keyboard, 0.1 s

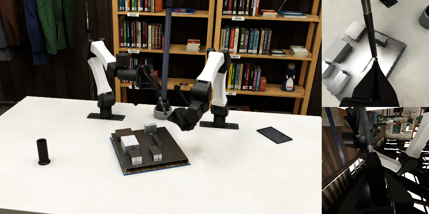R -6 530 1439, 91 -4 -42, 42 18 89, 33. L 48 653 1386, -63 70 34, 70 31 65, 1. Camera 791, 1 40 92, 100 -2 0

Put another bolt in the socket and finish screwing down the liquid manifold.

R> x10 L> r1 i1 x1
